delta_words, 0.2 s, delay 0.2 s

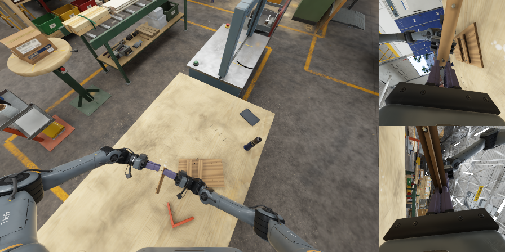R -136 764 79, -89 -27 38, 7 -89 -46, 5. L -180 748 101, 94 22 -26, -7 88 46, 15. Base. Head 0 64. Camera 929, 0 90 44, 100 0 0

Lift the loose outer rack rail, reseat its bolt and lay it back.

R right 0 close 5 L left 12 down 4 near 10 ccw 1 open 29 B500500500 E501500
